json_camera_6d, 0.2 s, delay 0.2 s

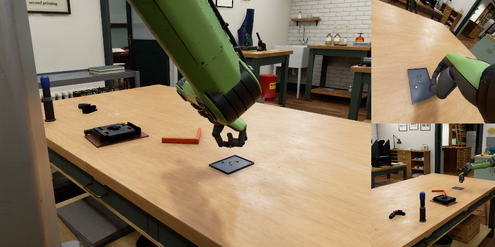R 127 72 888, 2 91 42, 100 -2 0, 0, tips 18 40 106, 19 54 108, 6 43 70, -10 41 63. Base. Camera 389, -1 -96 -29
{"arm": {"position": [0.127, 0.072, 0.888], "rotation": [-0.006, -0.418, 0.908, 1.000, -0.024, -0.004], "gripper": 0.000, "thumb": [0.018, 0.040, 0.106], "index": [0.019, 0.054, 0.108], "middle": [0.006, 0.043, 0.070], "ring": [-0.010, 0.041, 0.063]}, "base": [0.000, 0.000, 0.000]}

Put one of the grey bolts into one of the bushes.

{"arm": {"position": [0.127, 0.070, 0.888], "rotation": [0.006, -0.416, 0.910, 1.000, -0.021, -0.017], "gripper": 0.000, "thumb": [0.018, 0.041, 0.105], "index": [0.019, 0.053, 0.107], "middle": [0.006, 0.044, 0.070], "ring": [-0.010, 0.041, 0.063]}, "base": [0.000, 0.000, 0.000]}
